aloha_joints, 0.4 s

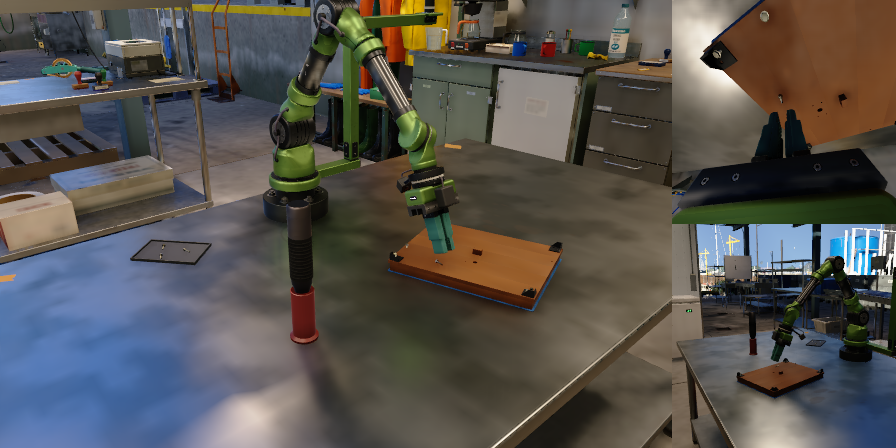R joints -4 27 -1 111 -9 23 0, 478 19 69, 38 -1 -92, 1 100 -1, 11. Camera 1079 -730 534, -71 57 -40, 63 78 -2
[-0.072, 0.471, -0.023, 1.931, -0.153, 0.407, 0.000, 0.11]

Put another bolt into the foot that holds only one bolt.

[-0.052, 0.444, -0.005, 1.975, -0.127, 0.354, 0.000, 0.11]
